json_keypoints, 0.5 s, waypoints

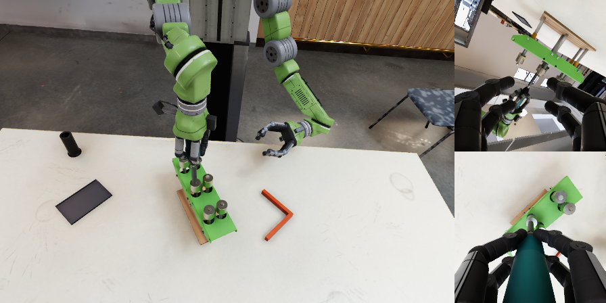R 650 -33 1066, 0 -1 -100, -97 24 0, 7, tips 19 -11 146, 18 12 145, -18 12 145, -18 -12 145. L 458 185 916, 50 -87 0, 75 43 -50, 42, tips 18 29 147, 18 -29 147, -18 -29 146, -18 29 147. Base. Camera 1100 26 1591, -66 4 -75, -2 100 7
{"right": {"points": [649.7, -32.3, 1186.0, 662.9, -36.5, 1066.1, 637.0, -30.1, 1065.9], "thumb": [18.5, -10.8, 145.6], "index": [18.4, 11.8, 145.2], "middle": [-18.4, 11.9, 145.2], "ring": [-18.4, -11.6, 145.0]}, "left": {"points": [398.1, 289.5, 916.7, 481.1, 198.9, 900.6, 434.7, 172.0, 931.8], "thumb": [18.4, 29.1, 146.6], "index": [18.4, -29.0, 146.6], "middle": [-18.4, -28.9, 146.4], "ring": [-18.4, 29.2, 146.5]}, "base": [0.0, 0.0, 0.000]}

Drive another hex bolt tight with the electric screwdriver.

{"right": {"points": [647.9, -29.3, 1185.2, 657.9, -32.8, 1065.3, 638.5, -28.0, 1065.2], "thumb": [16.0, 8.0, 135.7], "index": [24.4, -14.2, 131.2], "middle": [-12.4, -15.1, 130.2], "ring": [-12.4, 14.4, 130.0]}, "left": {"points": [397.9, 289.6, 916.7, 480.8, 198.9, 900.8, 434.6, 172.2, 931.7], "thumb": [18.4, 28.2, 146.9], "index": [18.4, -28.6, 146.7], "middle": [-18.4, -29.5, 146.3], "ring": [-18.4, 29.9, 146.6]}}
